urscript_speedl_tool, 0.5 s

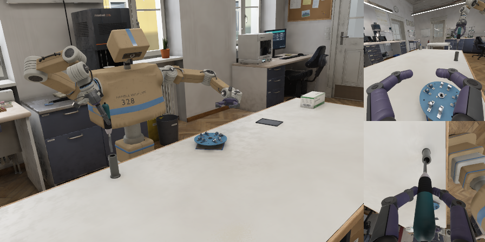R -348 369 1215, 32 94 15, -41 0 91, 24, tips 0 -19 145, 0 21 145. L 207 442 1572, -42 -1 -91, -91 0 42, 43, tips 0 30 130, 0 -30 131. Base. Camera 643, -2 31 95, 100 7 0

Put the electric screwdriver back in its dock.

speedl(in_tool([0.013, 0.012, 0.045, 0.00, 0.00, 0.00]), a=5) # right
rq_move(237) # right
set_thumb([0.000, 0.000, 0.000]) # right
set_index([0.000, 0.001, 0.004]) # right
speedl(in_tool([0.000, 0.000, 0.000, 0.00, 0.00, 0.00]), a=5) # left
rq_move(167) # left
set_thumb([0.000, 0.000, 0.000]) # left
set_index([0.000, 0.000, 0.000]) # left
set_base([0.000, 0.000, 0.000])
